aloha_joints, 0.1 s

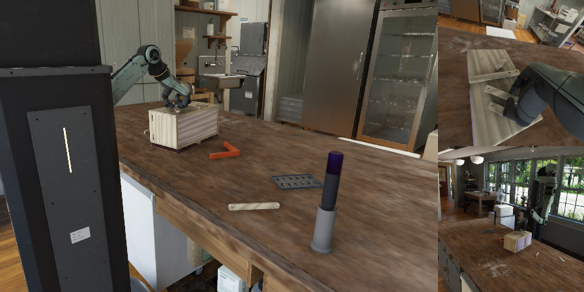R joints 84 8 118 -5 -90 38, 155 -524 169, 31 -7 -95, -46 -89 -8, 3, tips 22 39 129, 24 68 131, 8 54 79, -13 50 71. Torso joints 659. Base. Camera -886 163 425, 70 -63 -32, -66 -75 2
[1.465, 0.145, 2.066, -0.083, -1.578, 0.669, 0.03, 0.022, 0.039, 0.129, 0.024, 0.068, 0.131, 0.008, 0.054, 0.079, -0.013, 0.050, 0.071, 0.659, 0.000, 0.000, 0.000]

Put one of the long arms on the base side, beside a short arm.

[1.465, 0.145, 2.066, -0.083, -1.578, 0.669, 0.00, 0.023, 0.042, 0.128, 0.025, 0.065, 0.130, 0.008, 0.054, 0.079, -0.013, 0.050, 0.071, 0.655, 0.000, 0.000, 0.000]
